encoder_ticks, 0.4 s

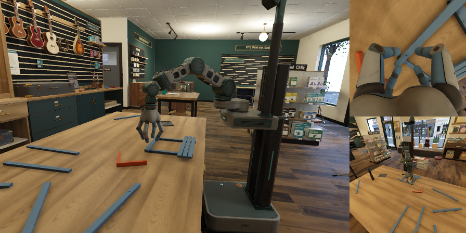R joints -34 4 56 68 0 56 -138, 626 343 70, 0 0 -100, -98 21 0, 56, tips 0 -38 157, 37 0 158, 0 37 157, -37 0 157. Torso joints 594. Base. Camera 474 1295 398, 2 -98 -21, -100 -3 4
1659,2092,2688,2817,2050,2686,480,56,0,-38,157,37,0,158,0,37,157,-37,0,157,594,0,0,2048

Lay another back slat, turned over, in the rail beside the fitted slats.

1660,2080,2707,2779,2051,2708,453,57,0,-37,158,38,0,158,0,38,158,-38,0,157,594,0,0,2048
